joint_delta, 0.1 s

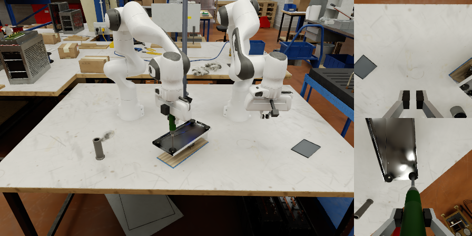R joints 25 10 6 114 -1 55 -101, 564 -56 274, 0 0 -100, 73 68 0, 31. L joints -51 -19 50 144 19 50 -15, 500 368 259, 1 0 -100, 0 -100 0, 10. Camera 1457 -22 805, -86 -1 -51, -2 100 0

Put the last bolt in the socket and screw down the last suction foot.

R500500500500500500500490 L500500500500500500500501
